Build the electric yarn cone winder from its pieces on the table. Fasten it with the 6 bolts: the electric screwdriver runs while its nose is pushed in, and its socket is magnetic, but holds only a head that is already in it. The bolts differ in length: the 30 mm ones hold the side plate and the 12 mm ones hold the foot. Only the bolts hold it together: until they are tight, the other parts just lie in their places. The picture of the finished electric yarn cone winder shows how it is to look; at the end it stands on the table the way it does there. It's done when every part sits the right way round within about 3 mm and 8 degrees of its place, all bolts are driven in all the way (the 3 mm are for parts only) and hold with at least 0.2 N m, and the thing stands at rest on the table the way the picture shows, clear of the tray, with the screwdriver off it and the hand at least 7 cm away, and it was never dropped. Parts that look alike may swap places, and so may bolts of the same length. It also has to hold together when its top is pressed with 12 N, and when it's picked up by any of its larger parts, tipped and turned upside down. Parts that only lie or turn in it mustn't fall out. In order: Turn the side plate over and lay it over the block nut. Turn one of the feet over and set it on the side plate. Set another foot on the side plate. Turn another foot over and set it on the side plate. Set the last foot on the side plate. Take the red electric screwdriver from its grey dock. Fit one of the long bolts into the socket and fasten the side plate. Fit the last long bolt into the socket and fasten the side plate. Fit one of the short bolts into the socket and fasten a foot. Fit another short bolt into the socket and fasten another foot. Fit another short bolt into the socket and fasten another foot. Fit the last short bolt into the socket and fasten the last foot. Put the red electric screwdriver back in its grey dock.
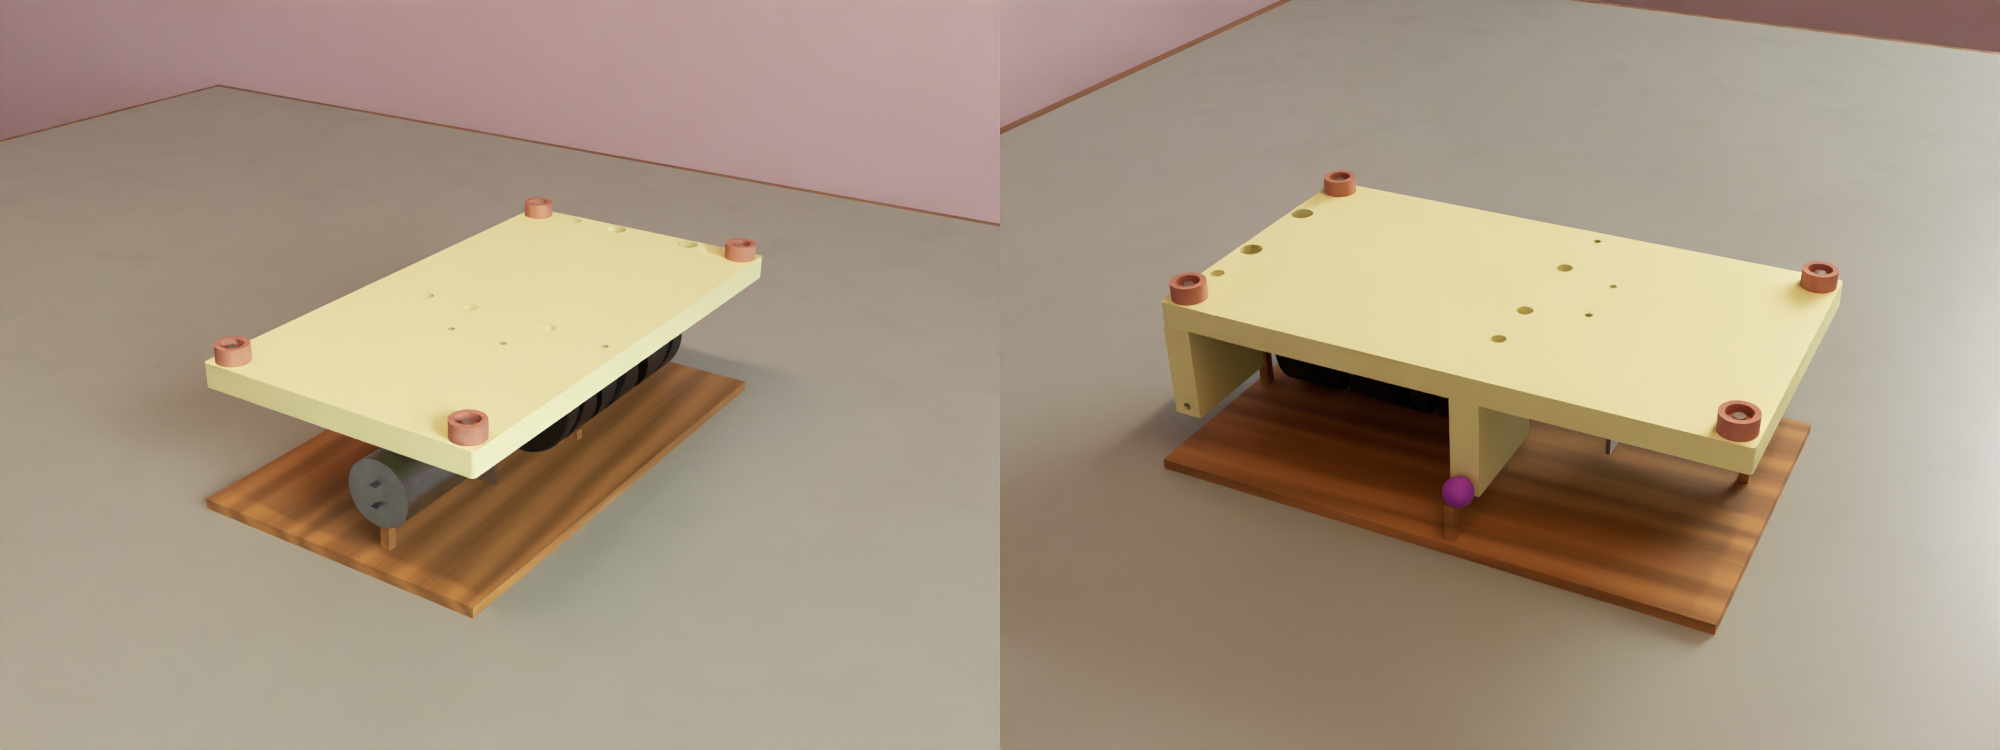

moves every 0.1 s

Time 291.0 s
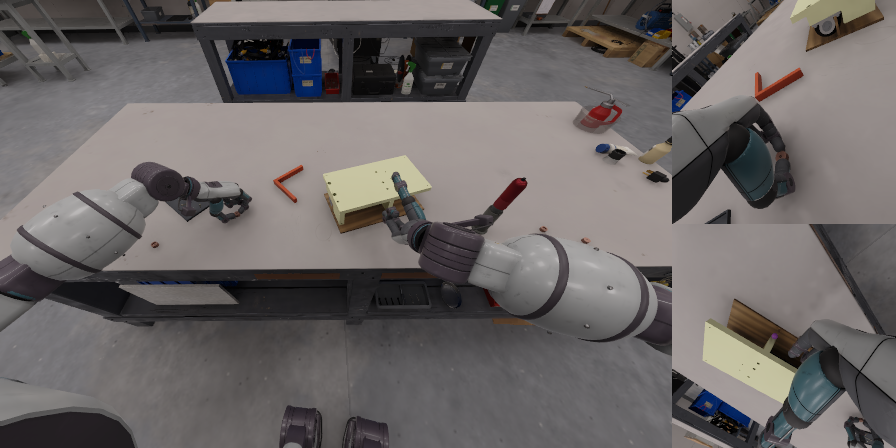C554 R535611356472499596501600501085t521486652i521629653m508555593e647586258 L414650374500600500435500424004t524459633i527426635m509444578e343595257 E508554

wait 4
Rt500508502i500498501 L500498500
Rt500511502i500495502 L501493500
Rt500514501i500491502 L502485500
Rt500512500i500490501 L503474499499499500500
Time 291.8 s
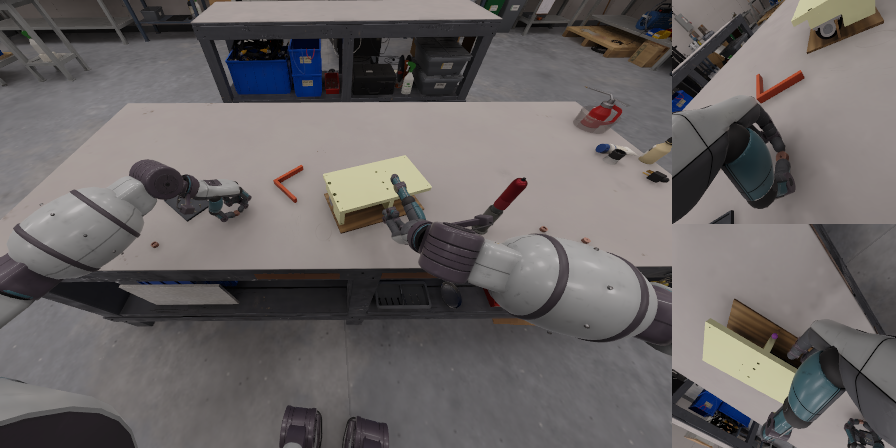C554 R535611356472499596501600501072t521497654i522624655m508555593e647586257 L415648374500600500435500424004t524459633i527426635m509444578e342594257 E508554

Rt500510499i500490500 L508468497494497498500
Rt500509500i500490500 L519471494487494496500
R500500501499500501500t500508499i500490500 L530479492481492493500
R498498502497501502500t501509494i500489498 L536487491478491493500
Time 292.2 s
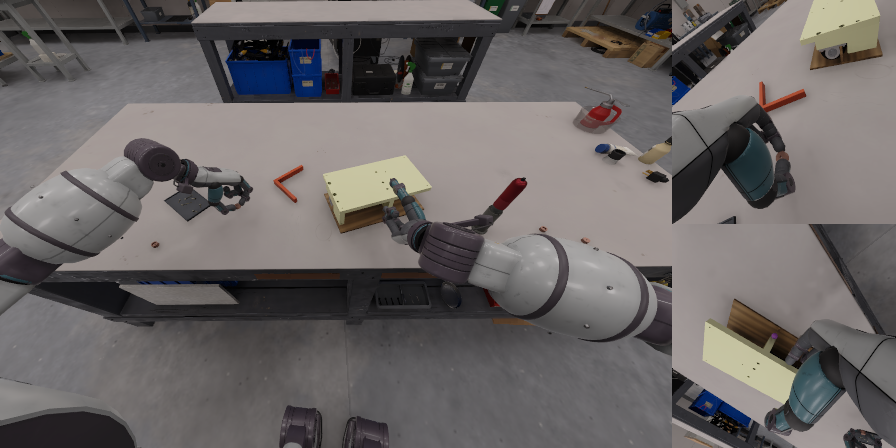C554 R535611356472499596500600501053t521509653i522610655m508555593e647586258 L422637371505599485440491420004t524459633i527426635m509444578e344593264 E508554

R494494502493502505500t501511486i500489492 L537491492477490492500
R489488502488503508500t502510483i501490487 L537492491477490492500
R486484503483504511500t501506488i502491484 L535493490476490492500t500495498
R484482504481505513500t501506493i503491488 L535493489477490493500
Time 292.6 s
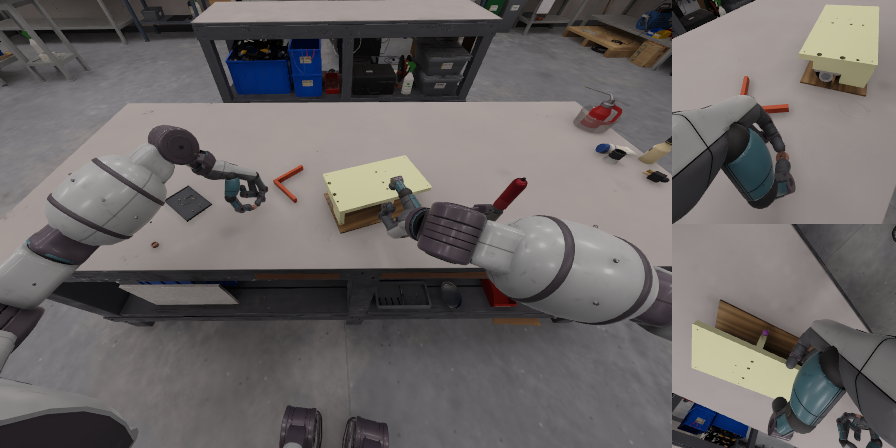C554 R531608357475510596490599487033t524522637i523595642m508555593e645584264 L437633366520588457449471419004t524459633i527426635m509444578e352599275 E508554

R483483504479505514500t500507497i502491494 L536493488477490493500
R483483504479505514500t500505498i501491498 L536492487477490493500
R483482504479505514500t500505499i500497499 L535491487476491494500
R483482503479505515500t500505499i500497499 L535493486476491494500
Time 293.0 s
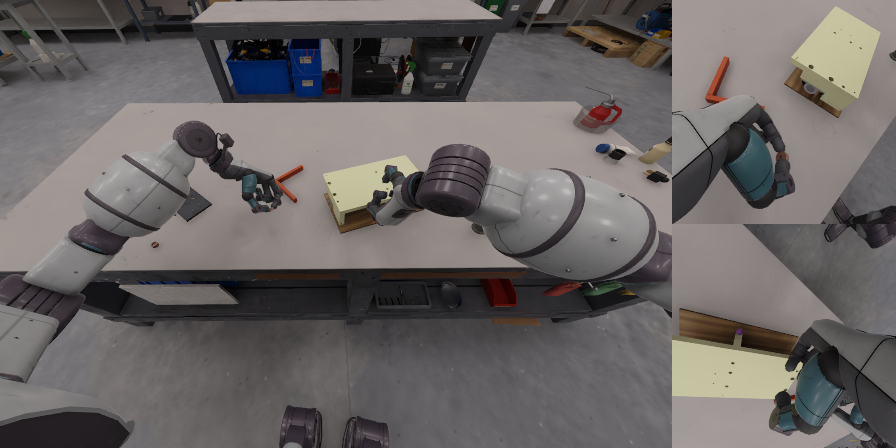C554 R525602358478533592470587462021t524528634i525585635m508555593e640580275 L452629360534568435457450425004t524459633i527426635m509444578e361605282 E508554

R482483501480504515500t501499499i501497499m500500499 L535493485476491494500
R483487498481503516500t501500499i501494499m500499496 L535494484476491494500
R485490492482502517500t501500499i501495499 L535493484476492495500
R487494484483500519500t500502499m500500496 L535493484476493495500
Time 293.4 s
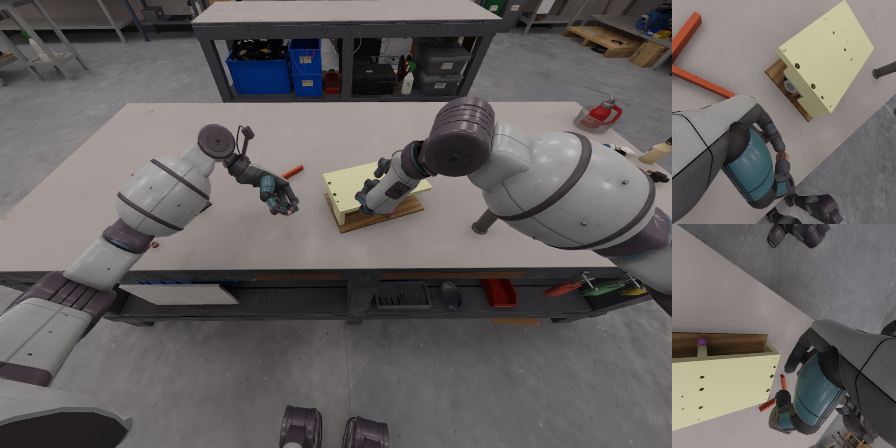C554 R518597357474551582450565443017t524530632i526580634m508554590e637580280 L467625353548540422460430440004t524459633i527426635m509444578e370611286 E508554

R488500474486498520500t500503500m500500496 L535492483476493495500
R491508462492495521500t499502501i499504501m500501504e519515460 L533492482476493495500
R495514454497493520500t500501501m500500505 L531492480475493496500
R499518450502492519500 L532493479475494496500
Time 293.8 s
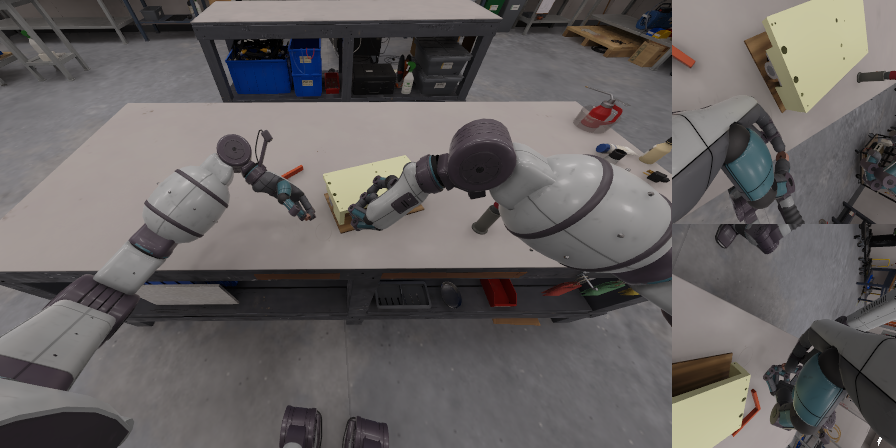C554 R513599342455552573439542433015t524533633i526582635m508554591e643585267 L481620345557509418461416463004t524459633i527426635m509444578e377617286 E508554

R500521451504491517500 L533494478475494496500
R500523452505491516500 L533495479475494495500
R495522463505492514500 L531495479477494496500t501495498
R487519485504495510500 L530494477480495496500
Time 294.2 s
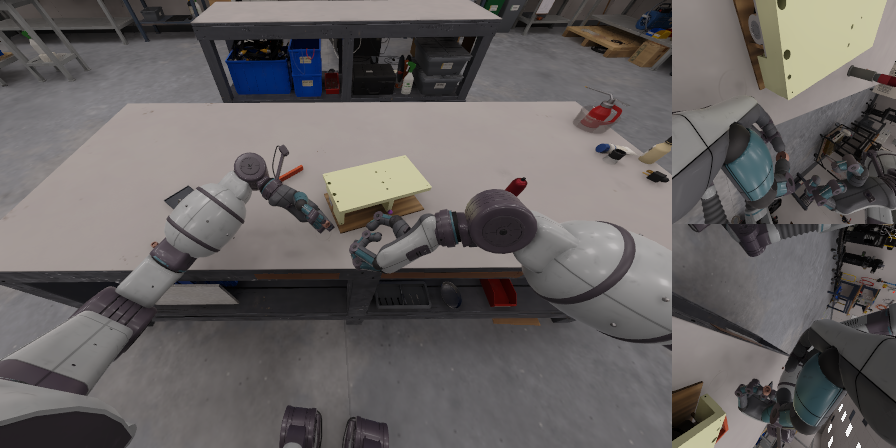C554 R511607324438536570438532428016t524533633i526583635m508554592e651589244 L494616337563479426458410490004t524459633i527426635m509444578e383625282 E508554

R482515504502497505500 L527492478486496497500
R483511512 L519494483492498498500e508511489
R489506509 L511497490
R495502504 L505498495
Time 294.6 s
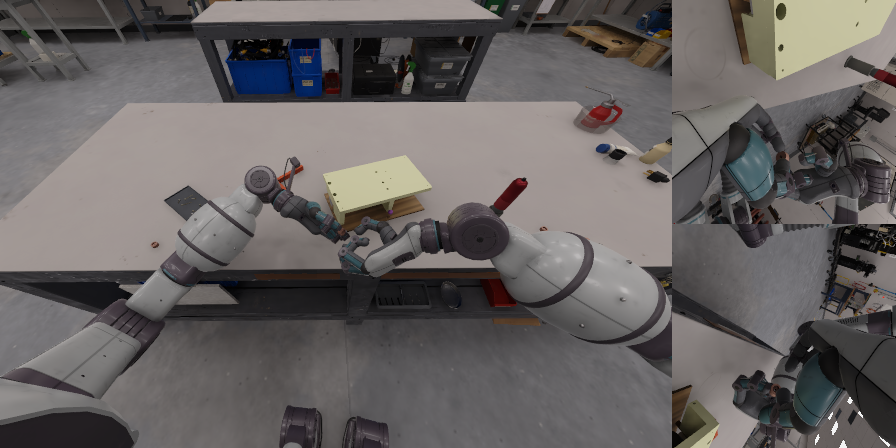C554 R505611327435532569439531427016t524533633i526583635m508554593e646596246 L503613330565467431456410500004t524459633i527426635m509444578e386629277 E508554

hold
hold
hold
hold
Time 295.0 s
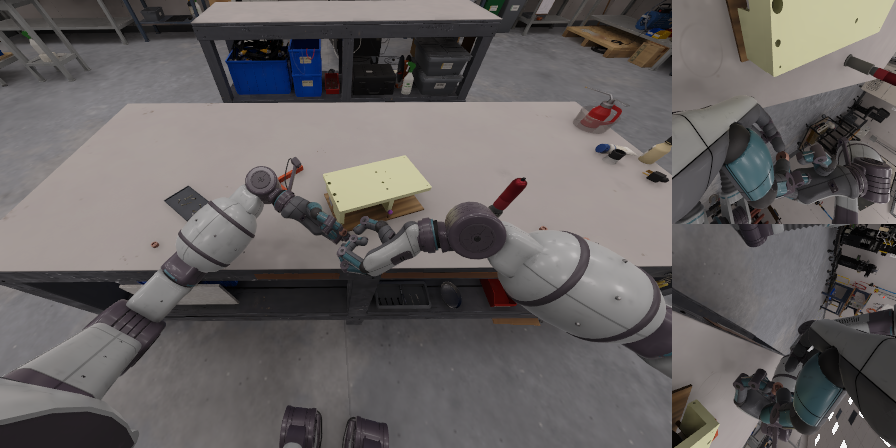C554 R505611327435532569439531427016t524533633i526583635m508554593e646596246 L503613330565468431455410500004t524459633i527426635m509444578e386630277 E508554

hold
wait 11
R500501501
R499501504499498500500
R497502507498497501500
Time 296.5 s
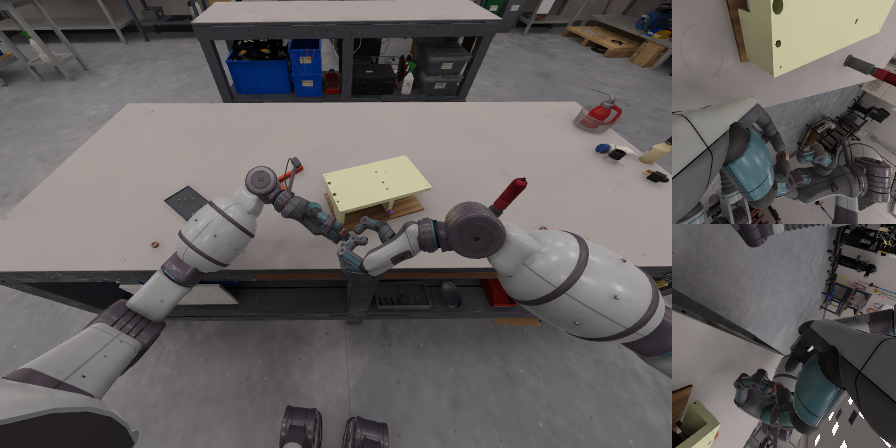C554 R505612327434533568439531427016t524533633i526583635m508554593e646596247 L503613330565468431456410500004t524459633i527426635m509444578e386630277 E508554

R494502510498497500500
R492503510499498500500e493503513
R492502507
R494503505
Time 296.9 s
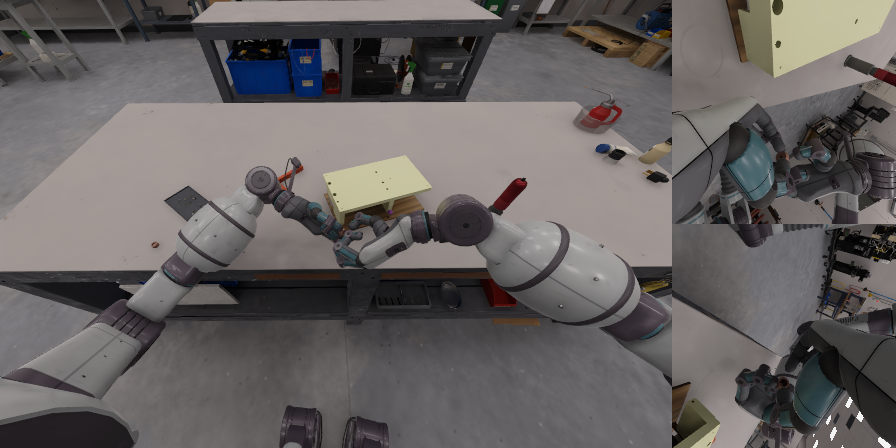C554 R502613331432533565442529424016t524533633i526583635m508554593e643598252 L503613330565468431455410500004t524459633i527426635m509444578e386630277 E508554

hold
hold
hold
Rt500504500i501496500
Rt500507500i501493500
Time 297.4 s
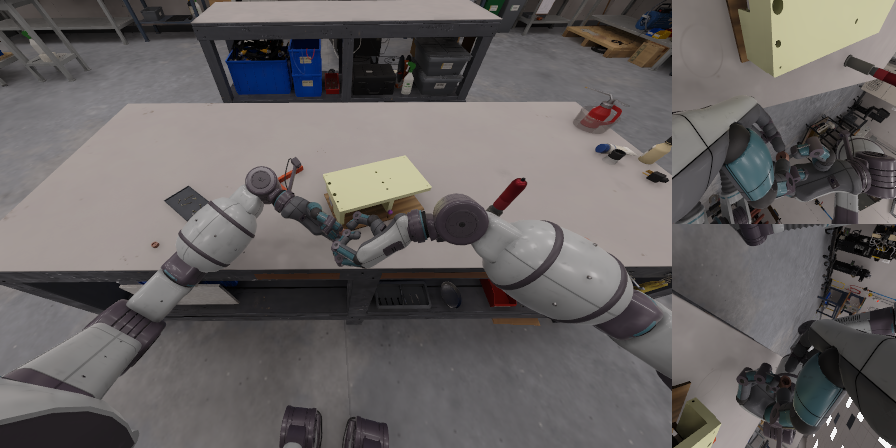C554 R501613332432533565442529424015t525533633i526583635m508554593e642599253 L503613330565468431456410500004t524459633i527426635m509444578e386630277 E508554

Rt500510500i501490500
Rt500499500i499500500
Rt500500499i500500499m500500498
Rt500500499i500500499m500499496
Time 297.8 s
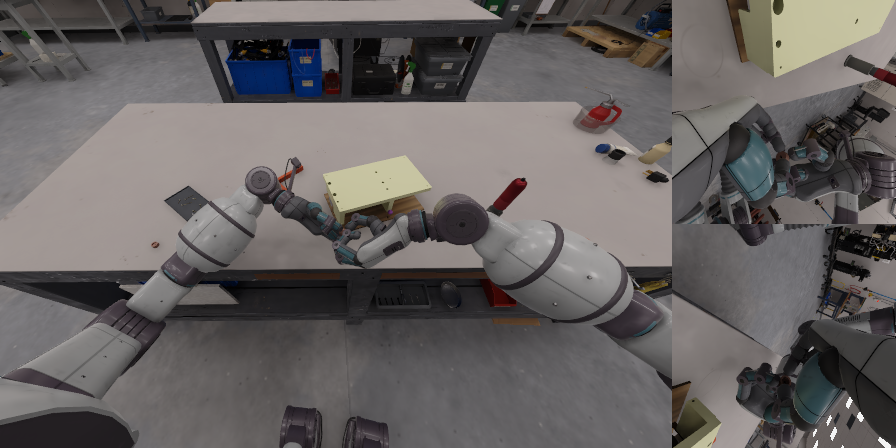C554 R501613332432533565442529424008t524537633i526578635m508554592e642599253 L503613330565468431456410500004t524459633i527426635m509444578e386630277 E508554

Rt500503499i501497499
Rt500503499i500497499m500500496
Ri500498500m500500496
Rt500502500i500498500m500500496
